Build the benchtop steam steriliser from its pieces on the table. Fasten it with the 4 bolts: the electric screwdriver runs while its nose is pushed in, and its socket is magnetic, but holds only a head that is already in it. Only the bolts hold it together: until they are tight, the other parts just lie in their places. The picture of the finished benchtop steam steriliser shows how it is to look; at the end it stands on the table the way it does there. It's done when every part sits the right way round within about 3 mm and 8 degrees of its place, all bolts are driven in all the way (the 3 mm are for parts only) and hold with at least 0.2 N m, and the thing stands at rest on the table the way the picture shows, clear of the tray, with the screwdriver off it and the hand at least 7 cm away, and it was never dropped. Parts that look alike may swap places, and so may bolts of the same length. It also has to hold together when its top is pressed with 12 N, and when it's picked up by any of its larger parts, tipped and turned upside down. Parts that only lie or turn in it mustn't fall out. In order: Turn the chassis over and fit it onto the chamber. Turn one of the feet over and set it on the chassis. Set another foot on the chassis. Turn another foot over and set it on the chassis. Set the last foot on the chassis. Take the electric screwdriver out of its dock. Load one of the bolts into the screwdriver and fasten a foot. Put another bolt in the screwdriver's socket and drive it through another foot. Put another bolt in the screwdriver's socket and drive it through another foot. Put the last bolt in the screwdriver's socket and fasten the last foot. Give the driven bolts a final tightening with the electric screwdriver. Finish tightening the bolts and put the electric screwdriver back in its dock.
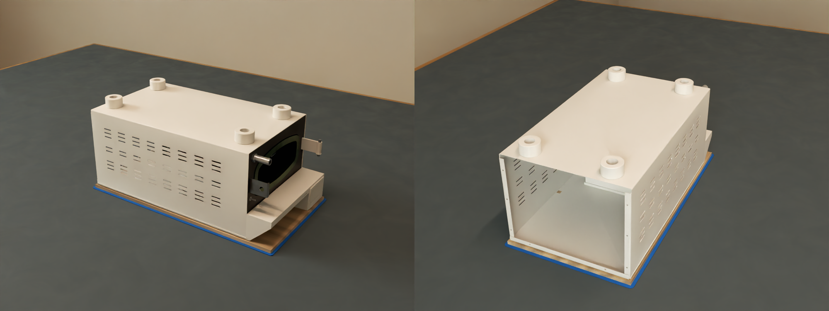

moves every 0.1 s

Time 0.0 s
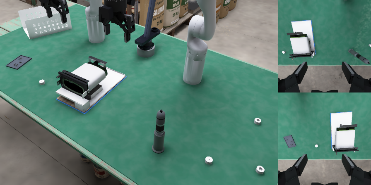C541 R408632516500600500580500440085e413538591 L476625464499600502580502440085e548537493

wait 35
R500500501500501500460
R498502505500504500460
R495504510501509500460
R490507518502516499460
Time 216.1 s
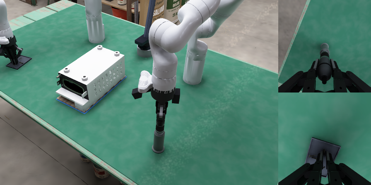C541 R331707542500600500400500509007e357568589 L514671405499600499512501599029e574559445

hold
R501506500500500500495
hold
hold
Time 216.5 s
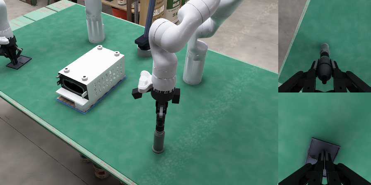C541 R331707542500600500400500509001e358567587 L514671405499600499512501599029e574559445

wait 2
R501504501
R501501501
R501497501
R502491501
R500484500
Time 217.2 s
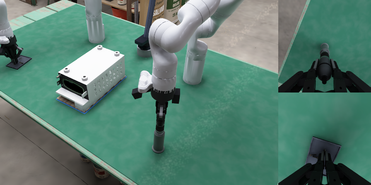C541 R332707542500600500400500508001e359566588 L514671405499600499512501599029e574559445

R499483500
R499488501
R499492500
hold
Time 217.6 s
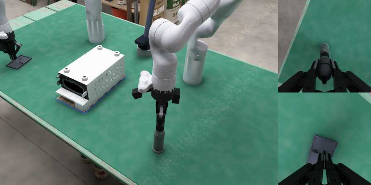C541 R332701542500600500400500509001e361563590 L514671405499600499512501599029e574559445

R500499499
hold
hold
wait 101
R500499500500499500500 L500499500
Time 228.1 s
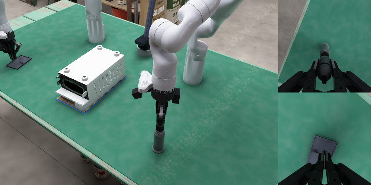C541 R332700542500600500400500509001e361563589 L514671405499600499512501599029e574559445

R502493499499498498500 L500494500
R505485497497496496500 L500486500
R511475495493493493500 L500475500
R519470493491491489500 L500466500
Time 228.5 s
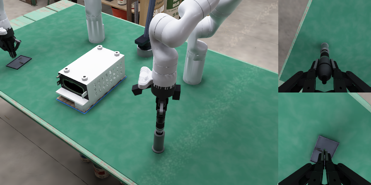C541 R334694541505600495400506502001e361562595 L514666405499600499512501599029e574558447

R527467489489489487500 L500459500
R536470486487488486500 L499456502e502490514
R541475484486488487500 L495457507
R544479483485488487500 L491459511500501500500
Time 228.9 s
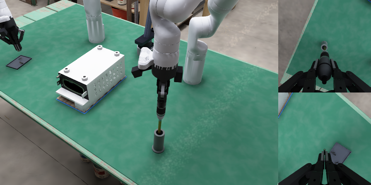C541 R348681536524595481404521483001e361560608 L514648406499600499512501599029e575553454

R547484482485488487500 L484463518
R548489484484488487500e482518527 L479467525500502500500
R549491482483489488500 L473471531
R550491482483489488500 L471475533500502499500
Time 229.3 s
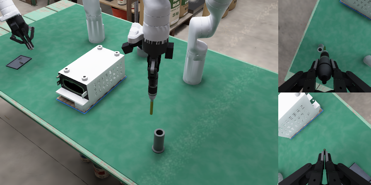C541 R365675530541585468412530464001e355566619 L507635414498600499514501599029e570548461

R551492481482489489500 L470480534
R550493482481491490500 L470482534500502500500e485495508
R550493482481492490500 L469484536500502501500
R550493482481492490500 L468485538501502500500
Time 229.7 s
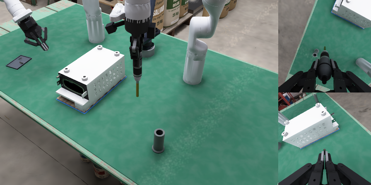C541 R387671523558568456423530444001e346578626 L494627428499600499517502599029e563545466

R549493482480492491500 L468487538501502500500
R549492483479493491500 L470487537500502500500
R549490483479494491500 L470488538500502500500
R549490484480495492500 L469489539500502500500
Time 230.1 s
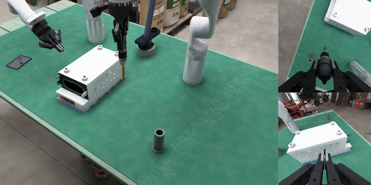C541 R409667515573542446434519427001e334602628 L479621446499600499520501598029e555544469

R547490484480496493500 L469490539500502500500
R543490485481497493500 L470490538500502501500e477502502
R535491487484498494500 L469491538501502501500
R527493491488498495500 L468492539501502500500
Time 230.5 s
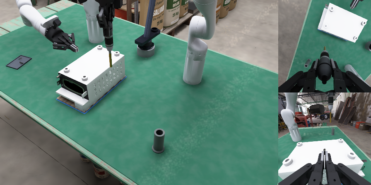C541 R427662509578520441439504421001e327629623 L466617463498600499523501597029e545545471

R516496495493499497500 L468491540500502500500
R508498497 L467491540499502500500
L467493540500502500500
R501501500 L468495540500502500500
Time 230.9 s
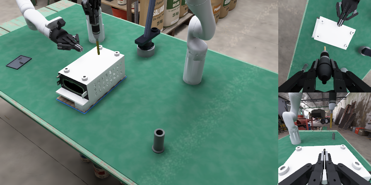C541 R431661508579515441440500420001e326636620 L454614478499600499525501597029e529547474

L468495540500502501500
L468497540500502501500e462513513
R500500500499500500500 L468500538500502500500
L470502535
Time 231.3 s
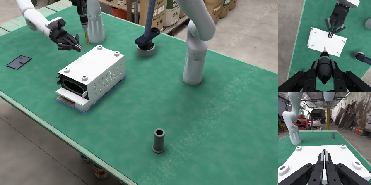C541 R431661508579515441440500420001e326637620 L439612496499600499528501596029e513553480

L477503529500501501500
L484504519500501501500
L490503510
L495502504
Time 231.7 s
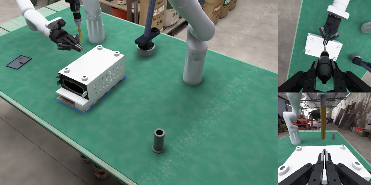C541 R431661508579514441440500420001e326637621 L431614505499600499530501596029e504556486

hold
hold
hold
hold
hold
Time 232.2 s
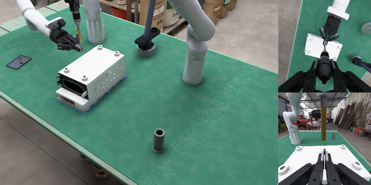C541 R431661508579514441440500420001e326637621 L431614506499600500529501596029e504557485

hold
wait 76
L500503500
L500508500
L499512499499500500500
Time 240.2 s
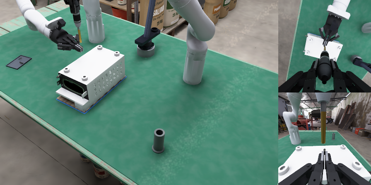C541 R431661508579514441440500420001e326637621 L431617505499600499529501596029e504556485

L499514499
L500512499
R500499500 L501508499
L501503500
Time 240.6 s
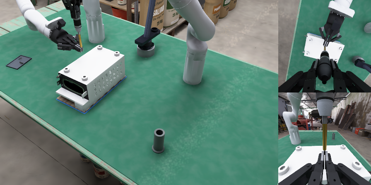C541 R431661508579514441440500420001e326637621 L431621505499600499529502596029e505556484

L501501501
L500502501
L499502501
L498502500
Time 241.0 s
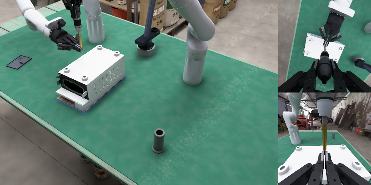C541 R431661508579515441440500420001e326637621 L431621505499600498529502596029e505556484

L499502498
L500502498
L501502499
hold
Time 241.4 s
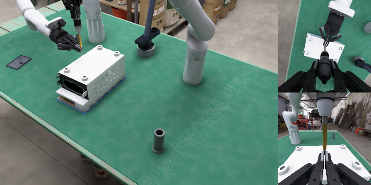C541 R431661508579515441440500420001e326637620 L431621505499600499529502596029e505556483

L500504501
R500499500 L499506500
L499509500
L500509500
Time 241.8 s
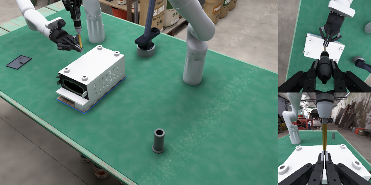C541 R431662508579515441440500420001e326637620 L431623505499600498529502596029e505556483

hold
L500504499
L499501499
L499499499
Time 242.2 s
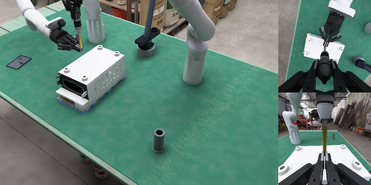C541 R431661508579515441440500420001e326637620 L431622505499600499529502596029e505556483

L500498500
hold
L500499500
hold
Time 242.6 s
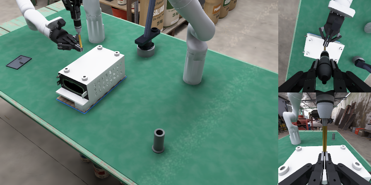C541 R431661508579514441440500420001e326637621 L431622505499600499529502596029e505556483

hold
hold
hold
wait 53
R500500500500500500514
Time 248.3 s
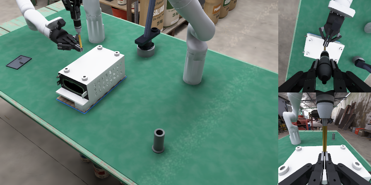C541 R431661508579514441440500420001e326637621 L431622505499600499529502596029e505556483

R500500500500500500508
hold
hold
hold
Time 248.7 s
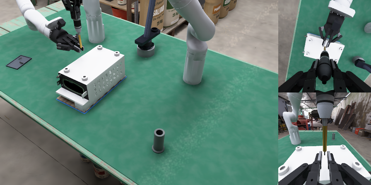C541 R431661508579514441440500420014e326637621 L431622505499600499529502596029e505556483

hold
R498500501
R495499503
R489498507501500502486
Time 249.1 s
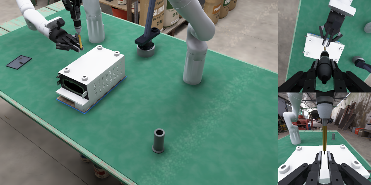C541 R430661509579514441440500420014e326637622 L431622505499600499529502596029e505556483

R481497512502500504500 L500500499
R473497517502499508500 L501500494
R465499520503498513500 L503501487
R460501522505497517500 L506502477
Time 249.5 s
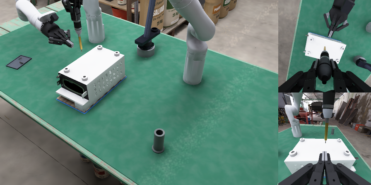C541 R420660515578525442441496419000e329622632 L432622502499600498529502596029e506556482

R456503522506497519500 L507503468e512499481
R456506523506496520500 L508503460
R455509522506496521500 L509503456
R454511521507495521500 L509504456
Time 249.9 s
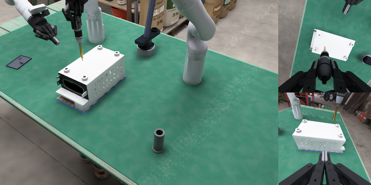C541 R399664525567554449448485416000e338598639 L435624484499600499529502596029e512556474

R454513519507494521500 L509507458
R454515518508494520500 L508511464
R454516517508494520500 L506512473
R454517515508493520500 L503510483
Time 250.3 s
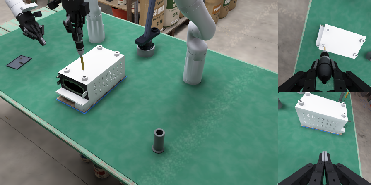C541 R380670533552575461460481410000e345584637 L438629471499600499529501596029e516557467

R453519515509493520500 L502507492
R453520515510493520500 L501503497
R453520514510492519500 L500500499
R455522513510492519500
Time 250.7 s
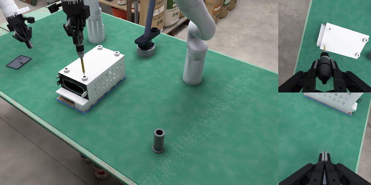C541 R360679540533591476475484404000e348576629 L439630469499600499529502596029e517557466

R457525513510492519500
R460528511510492519500
R464531511511492518500
R471530509510492516500
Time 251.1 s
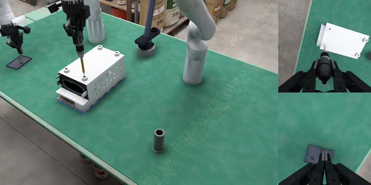C541 R343692545511599492489494401000e349573618 L438630469499600499529502596029e517557466

R480527505508494512500
R488520502506496509500
R494512500503497506500
R498505500
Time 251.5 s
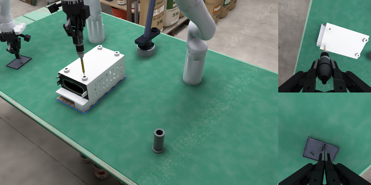C541 R339699546501600499495500400000e349573608 L438630469499600499529502596029e517557466

R499502500
hold
R500500500501500500500
hold
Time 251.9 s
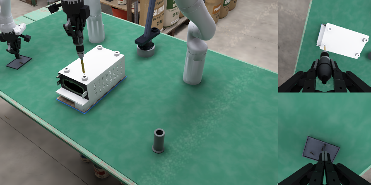C541 R338699546500600500495500400000e349573608 L438630469499600499529502596029e517557466

hold
hold
hold
hold
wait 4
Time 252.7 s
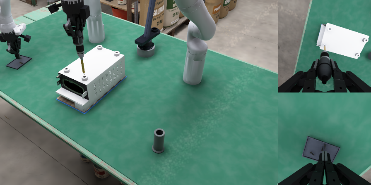C541 R338699546500600500495500400000e349573607 L438630469499600499529502596029e517557466

hold
hold
hold
hold
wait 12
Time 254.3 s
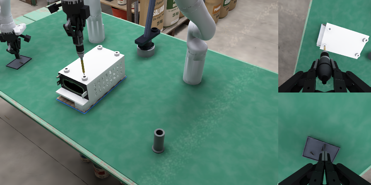C541 R338699546500600500495500400000e349573607 L438630469499600499529502596029e517557466

hold
hold
hold
hold
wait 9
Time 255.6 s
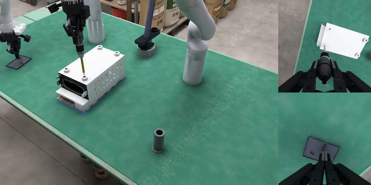C541 R338699546500600500495500400000e349573607 L438630469499600499529502596029e517557466

hold
hold
hold
hold
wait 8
